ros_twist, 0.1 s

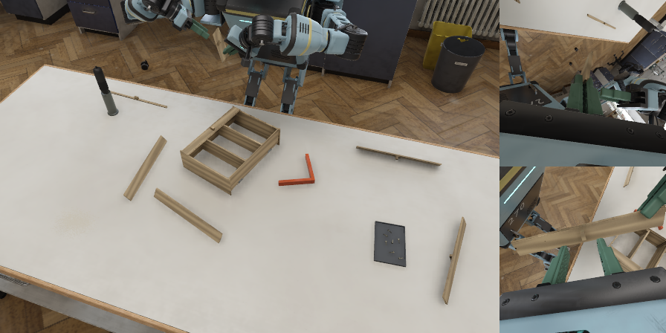R 391 -140 358, -27 71 -66, 84 50 19, 44. L 469 -18 349, -26 -70 -66, 27 -71 65, 3. Base. Camera 1569 473 1107, -62 -24 -75, -34 94 -2

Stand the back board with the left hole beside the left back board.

right_twist: {linear: {x: 0.000, y: 0.000, z: 0.000}, angular: {x: 0.00, y: 0.00, z: 0.00}}
right_gripper: {position: 0.044}
left_twist: {linear: {x: 0.000, y: 0.000, z: 0.000}, angular: {x: 0.00, y: 0.00, z: 0.00}}
left_gripper: {position: 0.000}
cmd_vel: {linear: {x: 0.004, y: -0.120}, angular: {z: 0.61}}
